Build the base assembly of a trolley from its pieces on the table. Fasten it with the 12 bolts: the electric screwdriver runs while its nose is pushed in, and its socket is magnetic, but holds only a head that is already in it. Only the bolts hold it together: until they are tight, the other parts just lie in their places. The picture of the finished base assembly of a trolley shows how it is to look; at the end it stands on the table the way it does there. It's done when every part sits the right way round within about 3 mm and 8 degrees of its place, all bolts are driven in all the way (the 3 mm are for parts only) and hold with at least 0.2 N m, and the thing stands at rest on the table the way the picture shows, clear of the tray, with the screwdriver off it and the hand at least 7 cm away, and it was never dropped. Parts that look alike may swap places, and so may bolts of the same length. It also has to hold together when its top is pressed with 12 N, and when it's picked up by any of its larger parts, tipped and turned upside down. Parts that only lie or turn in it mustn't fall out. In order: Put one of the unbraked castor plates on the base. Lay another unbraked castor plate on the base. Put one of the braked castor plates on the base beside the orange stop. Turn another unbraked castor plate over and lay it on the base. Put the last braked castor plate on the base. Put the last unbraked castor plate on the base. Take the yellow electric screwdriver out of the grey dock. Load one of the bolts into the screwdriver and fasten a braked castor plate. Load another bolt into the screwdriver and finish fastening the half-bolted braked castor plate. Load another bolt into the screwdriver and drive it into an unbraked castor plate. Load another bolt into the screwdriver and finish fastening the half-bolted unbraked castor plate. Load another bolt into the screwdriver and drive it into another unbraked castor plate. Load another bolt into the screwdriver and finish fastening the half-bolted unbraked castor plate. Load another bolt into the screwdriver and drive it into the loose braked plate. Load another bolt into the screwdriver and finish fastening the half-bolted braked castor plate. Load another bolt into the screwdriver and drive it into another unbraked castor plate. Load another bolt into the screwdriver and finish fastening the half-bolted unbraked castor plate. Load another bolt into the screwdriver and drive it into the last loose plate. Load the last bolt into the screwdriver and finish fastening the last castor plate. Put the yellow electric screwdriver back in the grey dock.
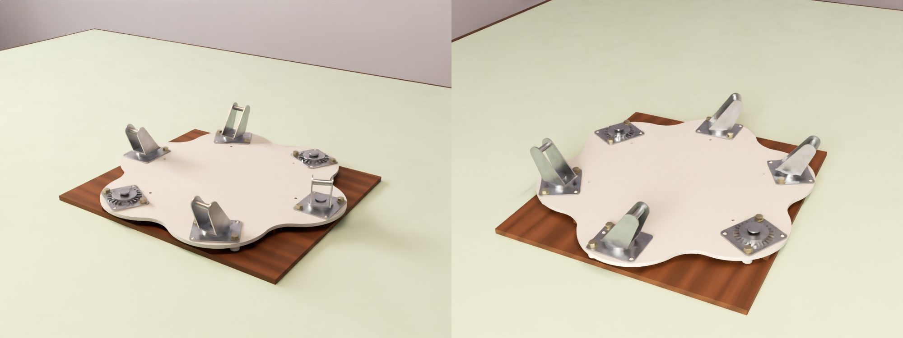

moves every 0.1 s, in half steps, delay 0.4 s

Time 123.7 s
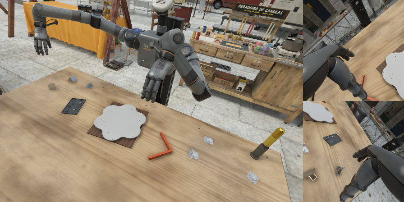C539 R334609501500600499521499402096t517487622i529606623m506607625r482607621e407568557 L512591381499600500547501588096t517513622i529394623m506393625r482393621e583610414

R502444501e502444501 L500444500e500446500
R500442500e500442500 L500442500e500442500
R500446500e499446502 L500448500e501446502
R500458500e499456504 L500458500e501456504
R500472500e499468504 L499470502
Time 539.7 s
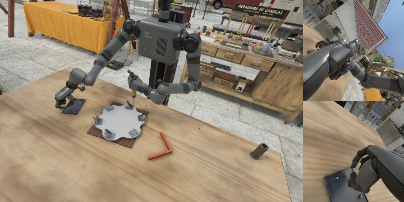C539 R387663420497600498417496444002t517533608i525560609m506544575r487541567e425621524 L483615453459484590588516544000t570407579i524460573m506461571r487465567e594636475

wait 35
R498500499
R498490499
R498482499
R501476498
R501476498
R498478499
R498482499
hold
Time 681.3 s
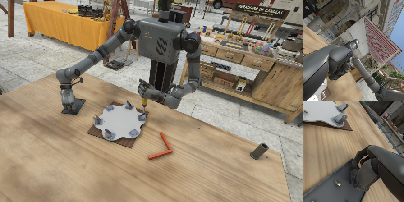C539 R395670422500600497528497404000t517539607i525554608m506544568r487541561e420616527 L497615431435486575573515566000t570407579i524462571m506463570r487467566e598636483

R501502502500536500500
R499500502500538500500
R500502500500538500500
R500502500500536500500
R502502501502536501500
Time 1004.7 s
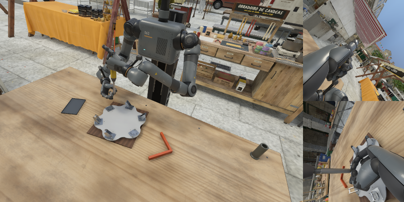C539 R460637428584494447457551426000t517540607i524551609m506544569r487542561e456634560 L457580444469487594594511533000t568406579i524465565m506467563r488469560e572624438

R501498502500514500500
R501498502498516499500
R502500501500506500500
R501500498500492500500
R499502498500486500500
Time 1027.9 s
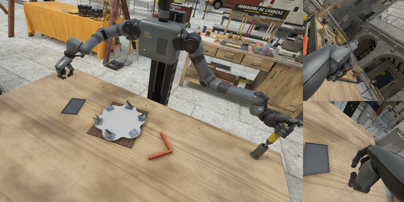C539 R376636462500600500432500426002t517533608i525560609m506544575r487540567e414594568 L655609347441487420419508558000t568406579i524465565m506468562r488469559e616625476

hold
hold
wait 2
L499502502
L499506502501502498500
L499508502
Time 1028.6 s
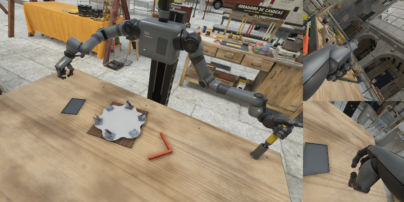C539 R376636462500600500432500426002t517533608i525560609m506544575r487540567e414594568 L655611347441487420419508558000t568406579i524465565m506468562r488469559e615626475

L499508502
L501508502
L502508501
L500506500
L498506501
L498508501
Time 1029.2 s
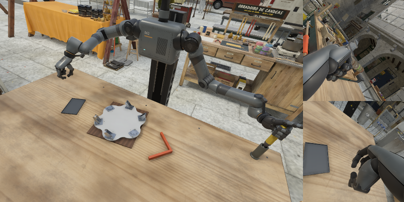C539 R376636462500600500432500426002t517533608i525560609m506544575r487540567e414594568 L655613348440487421420509559000t568406579i524465565m506468562r488469559e614627474

L500508500
L500506500
L499506502
L499506502
hold
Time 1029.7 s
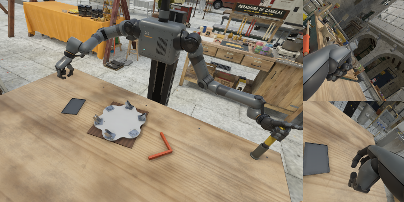C539 R376636462500600500432500426002t517533608i525560609m506544575r487540567e414594568 L655616348440487421420509559000t568406579i524465565m506468562r488469559e612627473

hold
hold
hold
hold
L502502501500500500500m500497496r500498497
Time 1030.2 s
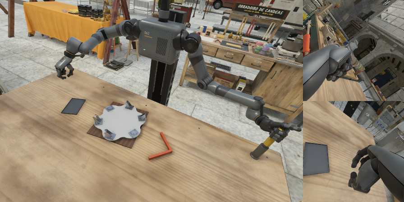C539 R376636462500600500432500426002t517533608i525560609m506544575r487540567e414594568 L655617348440487421420509559000t568406579i524465565m506468562r488469559e612628473

L501502504i500495512m500494513r500495513
L500502506i501477531m500478536r499479535
L500502506i503457537m500453545r497459542
L498502506m500456532r497457530
L498502508i502478509m500469513r498475512
L498502508i501490501m500487503r499489503
Lr500496501
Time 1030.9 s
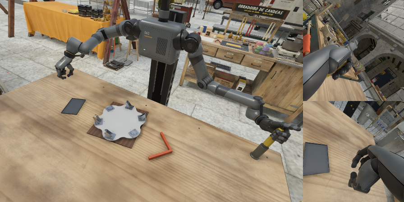C539 R376636462500600500432500426002t517533608i525560609m506544575r487540567e414594568 L655617349440487421420509559000t567405579i524453588m506456588r487458585e612628474

Lr500497500
hold
L500498500
L500494506
L498488512
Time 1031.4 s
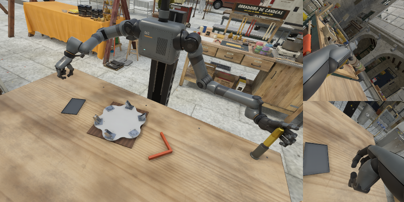C539 R376636462500600500432500426002t517533608i525560609m506544575r487540567e414594568 L655618350440487421420509559000t567405579i527420604m506416611r484422606e611628475

L498482512e513494521
L500474508
L499460502
L500448500
L500438500
L505436506
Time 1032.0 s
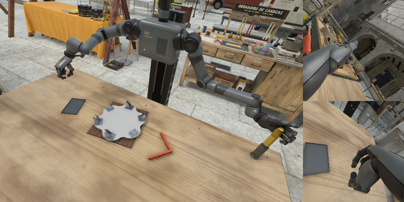C539 R376636462500600500432500426002t517533608i525560609m506544575r487540567e414594568 L654615352441487421420509559000t567405579i527419604m506415611r484421606e613628478

L516440522
L528450538
L532460545
L533468543
L524480530
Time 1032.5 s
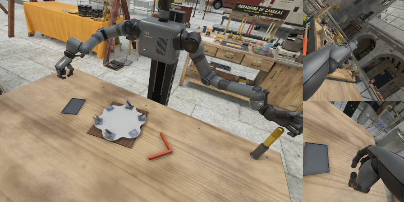C539 R376637462500600500432500426002t517533608i525560609m506544575r487540567e414594568 L655601353440487421420509559000t567405579i527419604m506415611r484421606e620623482

L515488519
hold
L501498502
hold
hold
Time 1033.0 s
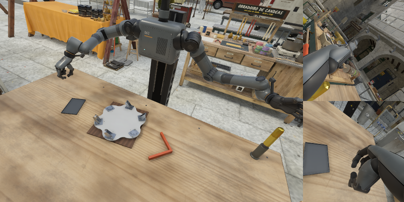C539 R376636462500600500432500426002t517533608i525560609m506544575r487540567e414594568 L663591363440487421420509559000t567405579i527419604m506415611r484421606e624619489

hold
hold
hold
hold
hold
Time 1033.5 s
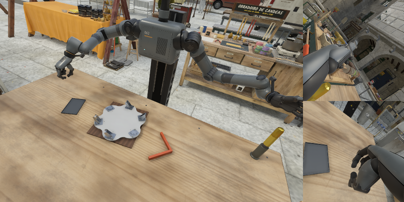C539 R376636462500600500432500426002t517533608i525560609m506544575r487540567e414594568 L663590364440487421420509559000t567405579i527419604m506415611r484421606e624619490

hold
hold
hold
hold
hold
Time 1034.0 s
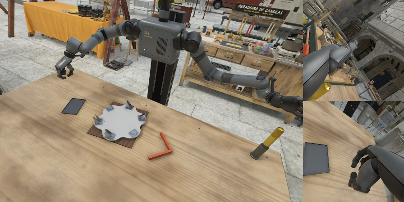C539 R376636462500600500432500426002t517533608i525560609m506544575r487540567e414594568 L663590364440487421420509559000t567405579i527419604m506415611r484421606e624619490

done
